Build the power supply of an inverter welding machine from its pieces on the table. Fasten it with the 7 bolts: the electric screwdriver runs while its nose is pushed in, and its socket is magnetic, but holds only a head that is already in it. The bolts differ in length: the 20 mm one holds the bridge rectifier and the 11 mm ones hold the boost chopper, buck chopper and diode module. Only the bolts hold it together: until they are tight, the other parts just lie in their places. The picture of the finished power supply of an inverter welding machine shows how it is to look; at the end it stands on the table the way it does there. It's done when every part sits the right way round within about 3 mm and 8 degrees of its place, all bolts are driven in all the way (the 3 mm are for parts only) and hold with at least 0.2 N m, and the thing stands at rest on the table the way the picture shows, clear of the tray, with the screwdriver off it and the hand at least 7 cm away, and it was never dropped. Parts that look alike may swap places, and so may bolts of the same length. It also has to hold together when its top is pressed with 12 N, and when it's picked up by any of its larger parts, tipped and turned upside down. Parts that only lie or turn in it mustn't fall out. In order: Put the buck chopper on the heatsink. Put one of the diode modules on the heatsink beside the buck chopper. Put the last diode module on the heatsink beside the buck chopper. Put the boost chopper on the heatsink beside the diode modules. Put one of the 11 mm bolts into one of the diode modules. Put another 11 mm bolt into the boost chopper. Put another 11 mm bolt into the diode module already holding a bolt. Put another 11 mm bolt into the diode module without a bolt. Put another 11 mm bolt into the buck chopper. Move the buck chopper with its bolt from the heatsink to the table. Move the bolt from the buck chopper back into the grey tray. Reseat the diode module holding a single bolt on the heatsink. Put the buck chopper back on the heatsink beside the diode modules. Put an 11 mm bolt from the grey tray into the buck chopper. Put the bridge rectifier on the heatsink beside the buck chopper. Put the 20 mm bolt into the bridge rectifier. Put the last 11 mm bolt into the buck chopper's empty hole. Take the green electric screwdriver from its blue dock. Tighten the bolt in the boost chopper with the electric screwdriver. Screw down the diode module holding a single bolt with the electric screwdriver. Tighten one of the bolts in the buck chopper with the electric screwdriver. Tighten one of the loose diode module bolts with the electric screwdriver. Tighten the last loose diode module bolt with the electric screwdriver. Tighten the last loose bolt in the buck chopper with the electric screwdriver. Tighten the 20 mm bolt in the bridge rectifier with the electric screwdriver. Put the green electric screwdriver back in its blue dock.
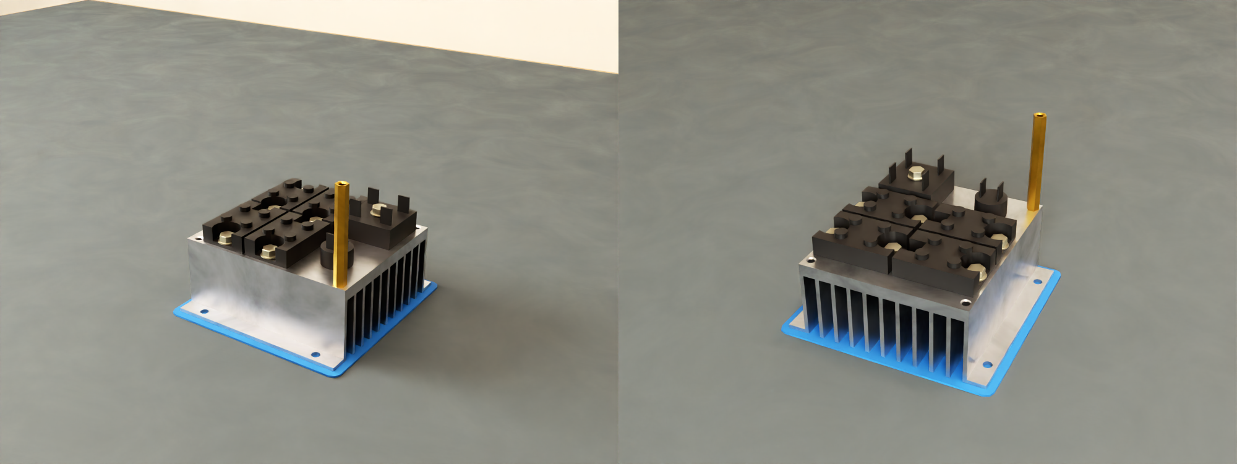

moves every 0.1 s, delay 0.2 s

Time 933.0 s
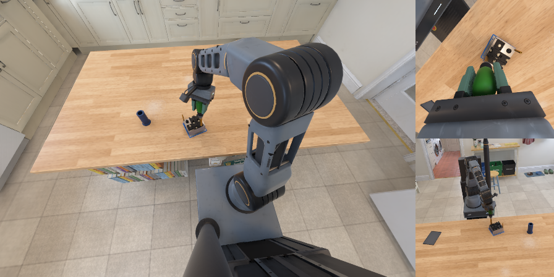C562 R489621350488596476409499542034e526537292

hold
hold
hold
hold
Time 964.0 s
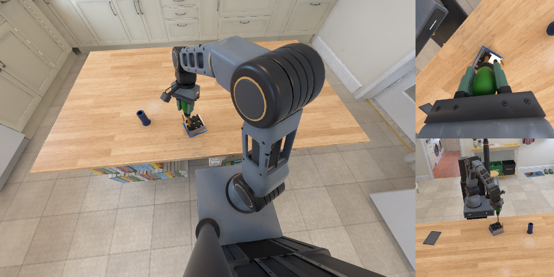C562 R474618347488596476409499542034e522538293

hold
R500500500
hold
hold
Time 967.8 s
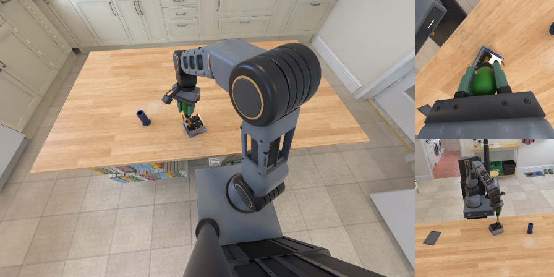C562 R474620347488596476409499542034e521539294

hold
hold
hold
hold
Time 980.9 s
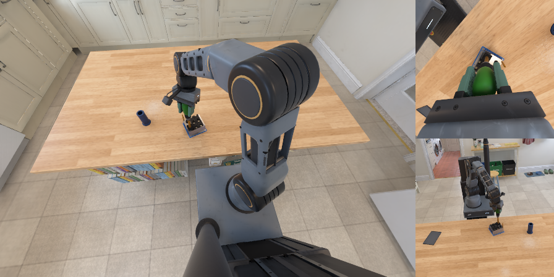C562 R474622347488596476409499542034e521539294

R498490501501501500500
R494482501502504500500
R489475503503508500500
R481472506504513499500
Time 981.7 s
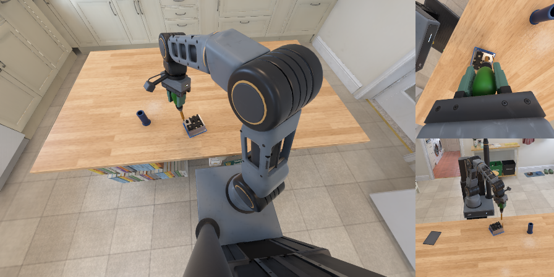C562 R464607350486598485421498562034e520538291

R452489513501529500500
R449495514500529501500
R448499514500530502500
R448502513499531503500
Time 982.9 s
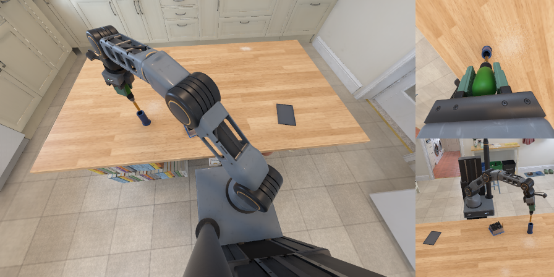C562 R410607364474596506524501597034e489561308

hold
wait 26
R501501500
R501503500
R500507499
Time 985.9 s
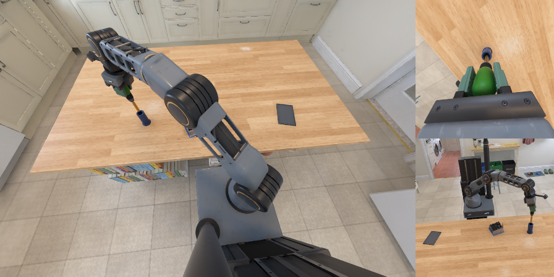C562 R410608365474596506525501597034e488563308

R500512499
R500517499
R501520500
R501523500
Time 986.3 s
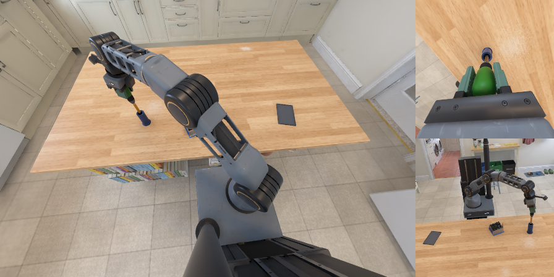C562 R410611364474596506525501597034e488563308

R500525499
R500524499
R500520499
R501514500
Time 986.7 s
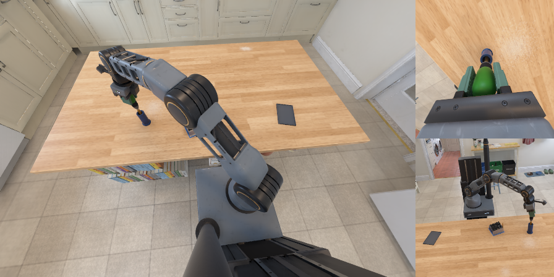C562 R410621364474596506525501597034e488563309

R501508500
R500504500
R500503500
R500503500
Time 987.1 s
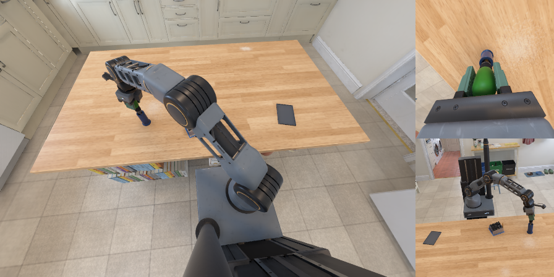C562 R410628364474596506525501597034e487564309

R501503500
R501503500
R500504500
R500505500
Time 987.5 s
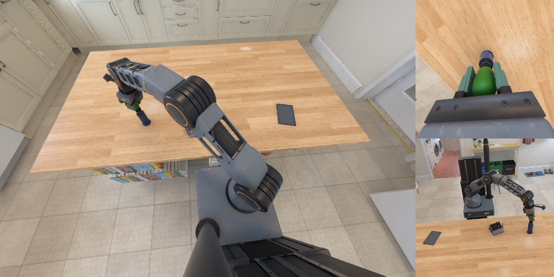C562 R410630364474596506525501597034e487565309

R500504500
hold
hold
hold
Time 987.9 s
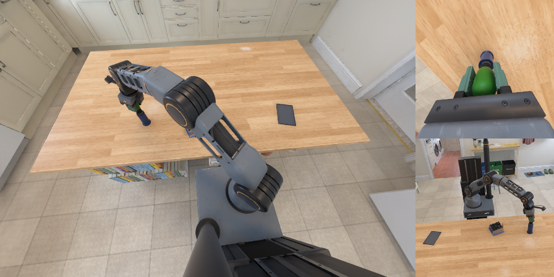C562 R409632364474596506525501597034e487565309

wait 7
R501501500501500500528
hold
hold
hold
hold
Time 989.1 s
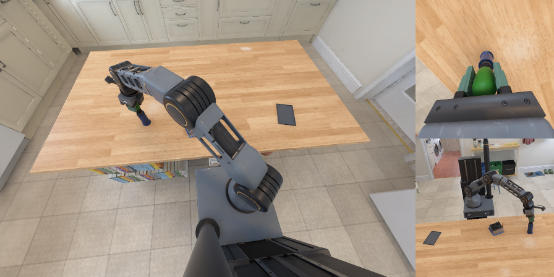C562 R409632364473596507525500597036e487565309

R500499500
hold
hold
hold
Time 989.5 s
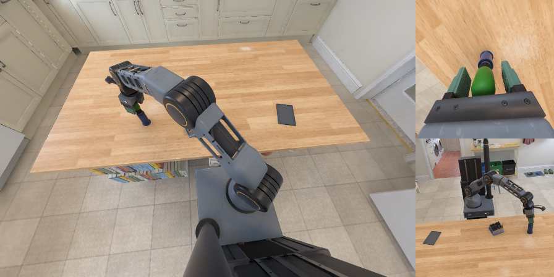C562 R410632364474596507525500597062e487565309

hold
R500499500500500500460
R500495501500500500460
R500489501
R500480501500500500504
R501474500
R501470499
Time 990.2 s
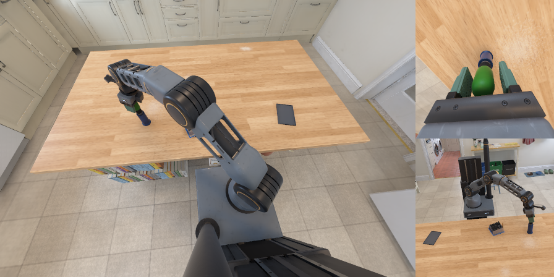C562 R410630365474596507525500597049e487565309

R502468498
R506469493
R510472490
R514474488
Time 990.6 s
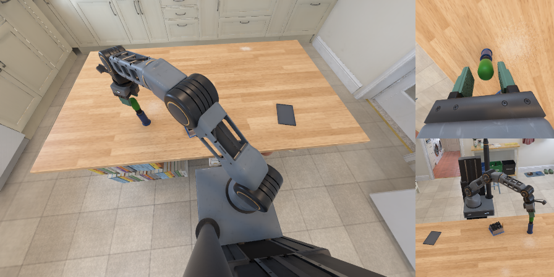C562 R410618364474596507525500597053e489562308

R515480489
R512486491
R508491494
hold
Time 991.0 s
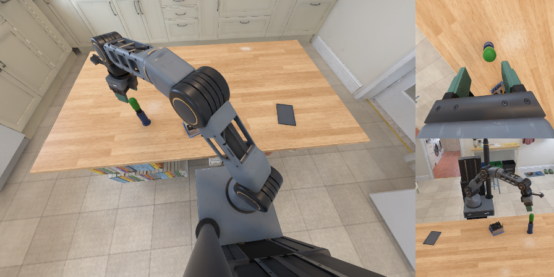C562 R415607360474596507525500597062e494554303

R501499499
hold
hold
hold
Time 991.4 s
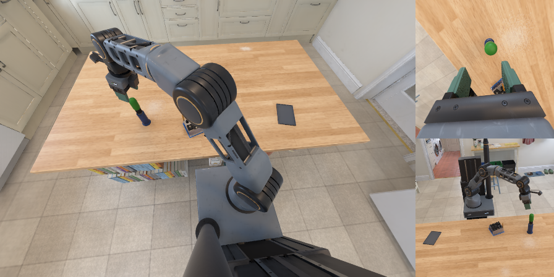C562 R417605358474596507525500597062e496552302

hold
hold
hold
hold
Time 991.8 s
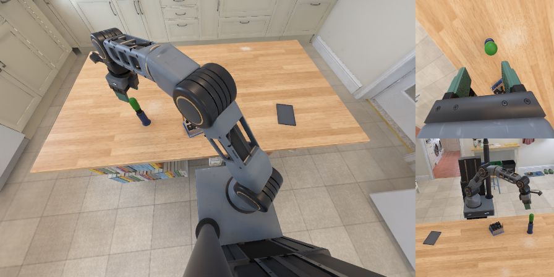C562 R417605358474596507525500597062e496552302

hold
hold
hold
hold
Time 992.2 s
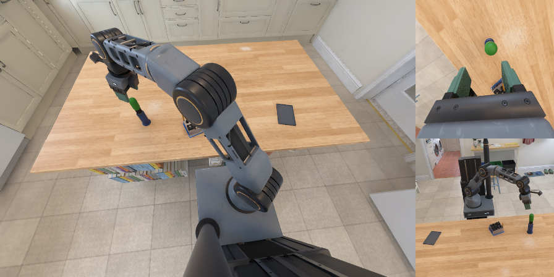C562 R417605358474596507525500597062e496552302

done
